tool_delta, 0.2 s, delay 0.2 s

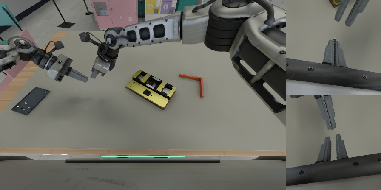R -218 336 331, -65 76 0, 0 0 100, 12. L -274 365 328, 68 74 0, 14 -12 -98, 2. Base. Head 0 57. Camera 465, 0 84 55, 100 0 0

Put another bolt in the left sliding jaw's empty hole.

R509499504500503500500 L516500509500504520501 B500500500
